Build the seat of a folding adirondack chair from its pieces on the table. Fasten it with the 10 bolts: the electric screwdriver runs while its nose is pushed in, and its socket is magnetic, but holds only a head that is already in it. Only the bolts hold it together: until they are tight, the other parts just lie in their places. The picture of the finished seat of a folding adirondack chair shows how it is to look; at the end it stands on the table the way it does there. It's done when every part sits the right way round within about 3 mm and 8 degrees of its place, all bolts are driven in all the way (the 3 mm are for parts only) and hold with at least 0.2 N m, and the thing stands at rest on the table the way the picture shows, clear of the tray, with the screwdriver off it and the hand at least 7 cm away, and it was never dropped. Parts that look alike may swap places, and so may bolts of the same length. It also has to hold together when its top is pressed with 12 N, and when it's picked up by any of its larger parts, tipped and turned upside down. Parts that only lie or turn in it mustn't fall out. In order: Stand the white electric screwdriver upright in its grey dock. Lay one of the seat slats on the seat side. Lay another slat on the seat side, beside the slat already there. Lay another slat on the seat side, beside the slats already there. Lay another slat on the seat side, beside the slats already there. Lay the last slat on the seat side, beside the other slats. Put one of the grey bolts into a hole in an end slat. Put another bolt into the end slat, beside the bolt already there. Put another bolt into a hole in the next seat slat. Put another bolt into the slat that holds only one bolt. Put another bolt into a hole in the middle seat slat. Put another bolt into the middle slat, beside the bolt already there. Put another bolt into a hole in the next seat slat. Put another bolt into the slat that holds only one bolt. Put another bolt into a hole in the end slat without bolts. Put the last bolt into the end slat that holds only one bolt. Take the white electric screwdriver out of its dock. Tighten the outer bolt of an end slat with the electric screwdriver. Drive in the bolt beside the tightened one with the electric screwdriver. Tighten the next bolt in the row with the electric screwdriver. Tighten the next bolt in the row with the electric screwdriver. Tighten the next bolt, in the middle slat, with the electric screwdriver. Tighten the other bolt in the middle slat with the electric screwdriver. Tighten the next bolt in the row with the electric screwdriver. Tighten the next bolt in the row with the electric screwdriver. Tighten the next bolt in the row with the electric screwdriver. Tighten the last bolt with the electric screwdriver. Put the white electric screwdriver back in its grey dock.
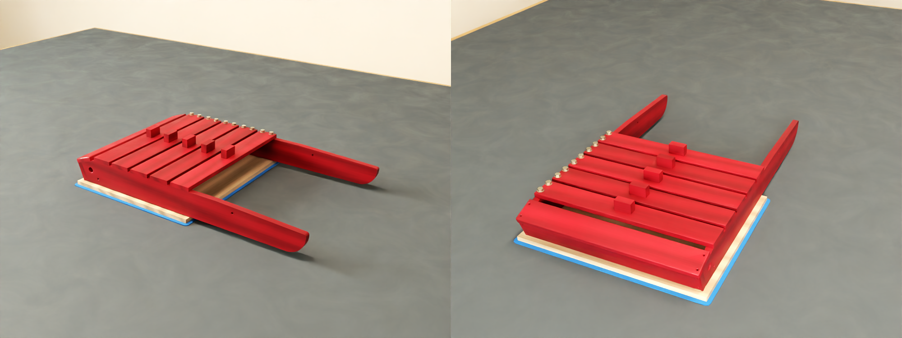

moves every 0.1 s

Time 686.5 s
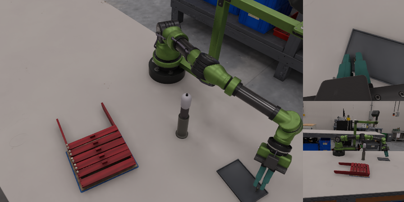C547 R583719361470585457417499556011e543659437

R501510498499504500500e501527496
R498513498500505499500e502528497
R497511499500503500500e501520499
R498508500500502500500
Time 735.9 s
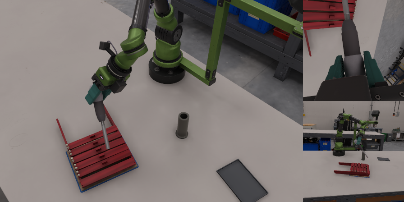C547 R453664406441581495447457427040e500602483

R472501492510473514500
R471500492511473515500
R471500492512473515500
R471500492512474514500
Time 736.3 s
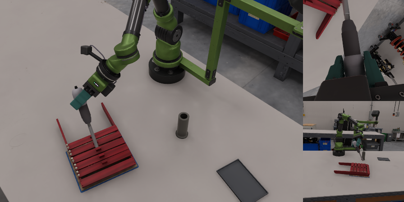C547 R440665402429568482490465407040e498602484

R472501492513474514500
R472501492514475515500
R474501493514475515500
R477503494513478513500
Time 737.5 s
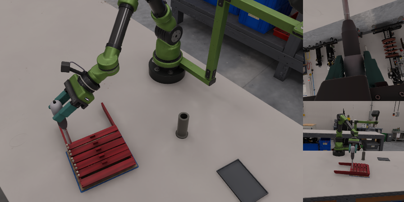C547 R424672397425554462545500411040e491604483

hold
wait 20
R499500501
R492502502
R486504504
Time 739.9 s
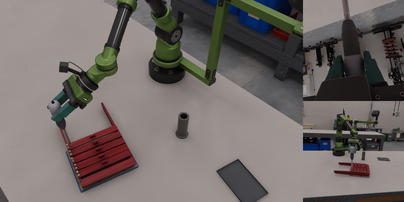C547 R421673398425554462545500411040e491604483

R489504503
R496504501
R499504501
R500503501
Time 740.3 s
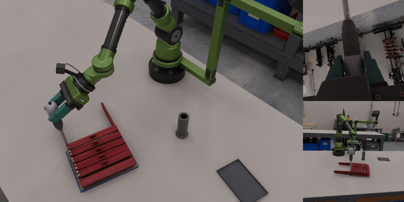C547 R419674399425554462545500411040e489605483

R500502500
hold
R501501500
R501501500500499500500
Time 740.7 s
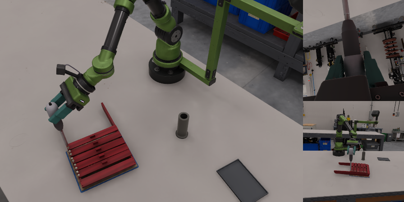C547 R419675399425554462545500411040e489605482

R501501499500492500500
R501501498500488500500
R500501499500497500500
R500501500500511500500
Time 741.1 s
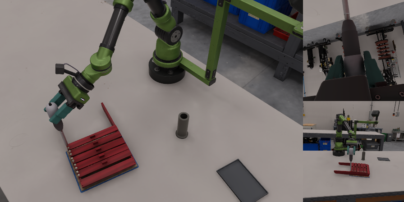C547 R419675398428554457551500414040e489605484

R500501501500518500500
R500501502499516500500
R500501501499503500500
R500502499499491499500
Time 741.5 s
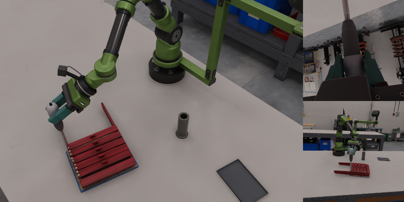C547 R420675399423554467540500408040e489606480

R500502499499490499500
R501503500
R501504500
R501504499
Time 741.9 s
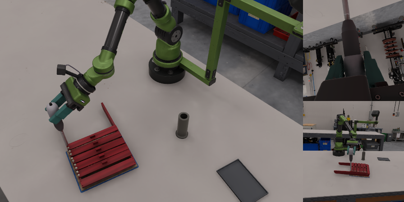C547 R420676399425554461545499411040e489605482

R501504499
R500505499
R500505499500500500500
hold
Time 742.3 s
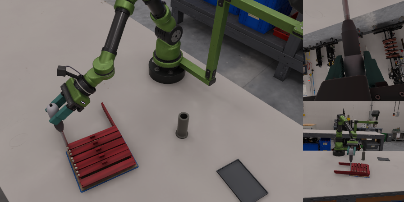C547 R420676398425554462545500411040e489606482

R500503499
hold
hold
hold
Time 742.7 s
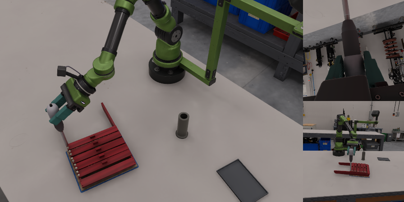C547 R420676398425554462545500411040e489606482

R500503500
hold
R500504500
hold
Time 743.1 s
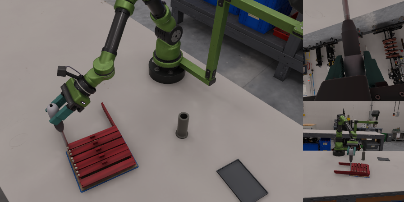C547 R420677399425554462545500411040e489606482

hold
hold
hold
hold
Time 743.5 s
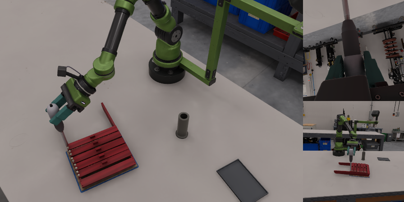C547 R420677399425554462545500411040e489606482

R500504499
hold
R500504499
hold
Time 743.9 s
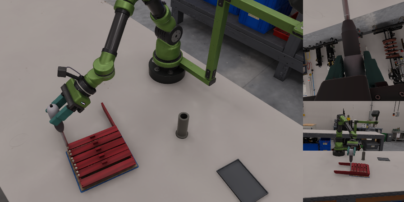C547 R420677398425554462545500411040e489606481

hold
hold
hold
hold
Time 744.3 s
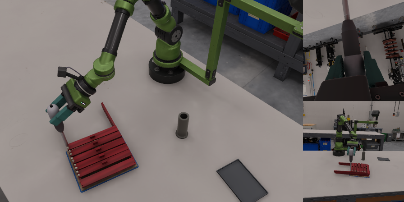C547 R420677398425554462545500411040e489606481

hold
hold
hold
R500503500
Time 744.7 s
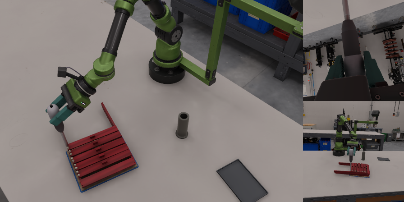C547 R420677398425554462545500411040e489606481

hold
R500504500
hold
hold
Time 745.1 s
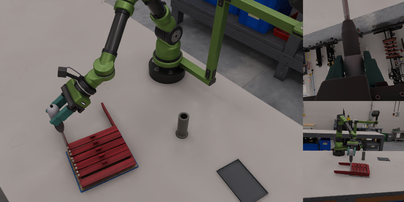C547 R420677398425554462545500411040e489606481

hold
hold
hold
hold
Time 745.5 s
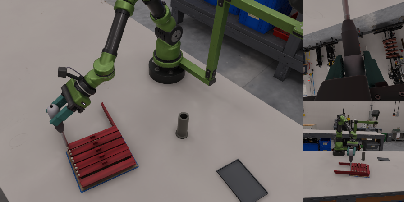C547 R420677398425554462545500411040e489606481

hold
hold
hold
hold
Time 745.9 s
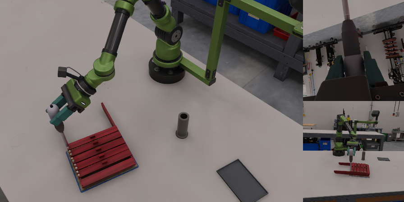C547 R420677398425554462545500411040e489606481

hold
hold
hold
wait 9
R500502499500498499500
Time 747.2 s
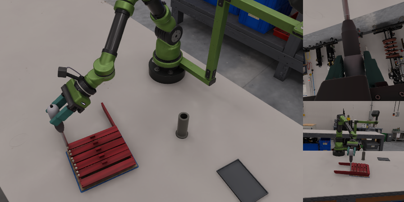C547 R420677398425554462546500411040e489606481

R501501499500495499500
R503493499500497501500
R505483498501503503500
R504482498501504502500
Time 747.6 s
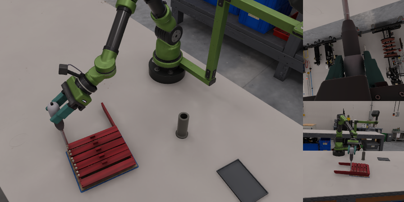C547 R421673398424553462546502411040e490605482

R502491500500502501500
hold
hold
hold
hold
hold
R500499500
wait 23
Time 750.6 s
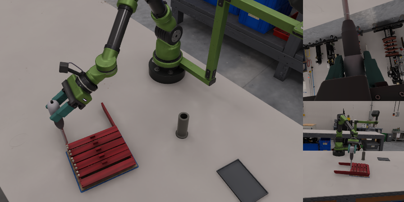C547 R421672398424552462545502411040e491605482

R501502495
R503505490
R502506491
R500505497
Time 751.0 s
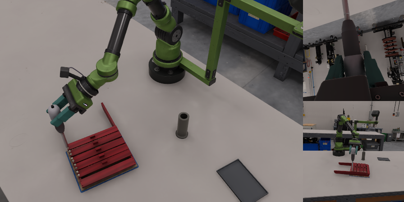C547 R422674395424552462545502411040e490606480

R500503500
R501503501
R501502500
R501502500
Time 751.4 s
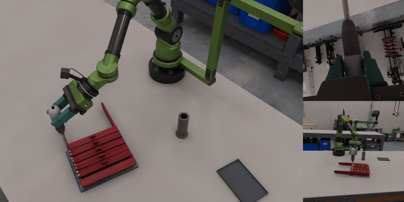C547 R422675395424552462545502411040e490606480

hold
R501502501
hold
R501503501
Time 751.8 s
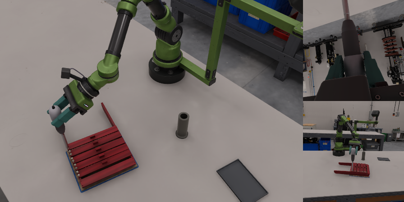C547 R422675395423552462545502411040e490606480

hold
R501502500
R501503500e496501501
hold
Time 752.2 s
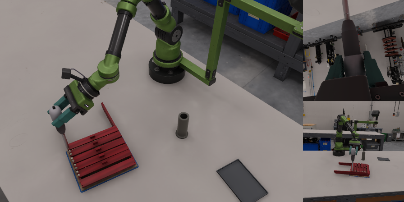C547 R422675395423552462545502411040e490606480

R500504500
R500505500
R500506500
R501507500
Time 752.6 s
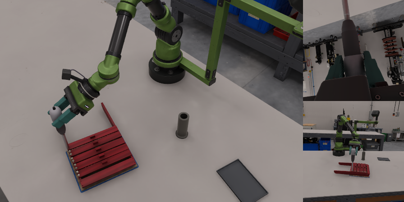C547 R422676395423552462545502411040e489607480

hold
R500505500
R500505500
R500505500
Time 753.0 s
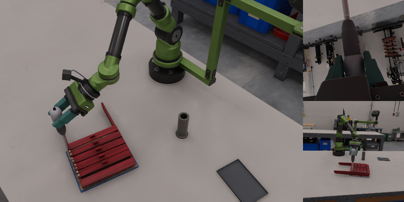C547 R423676395423552462545502411040e489607479

hold
R499505500
hold
hold
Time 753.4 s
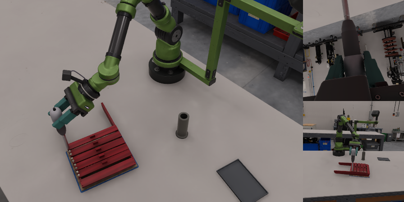C547 R422677395423552462545502411040e489607479

hold
hold
hold
hold
